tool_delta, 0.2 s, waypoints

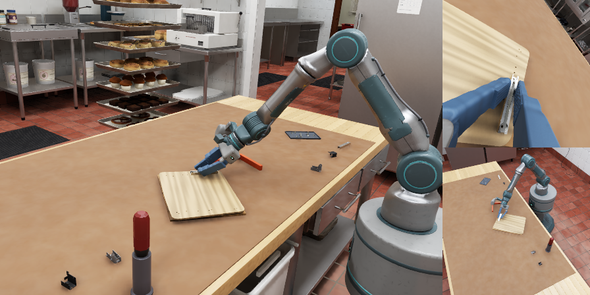R -37 575 1271, -74 68 -1, -25 -25 94, 12. Base. Camera 609, 2 36 93, 100 -7 0

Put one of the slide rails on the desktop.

R499500500500501500514 B500500500
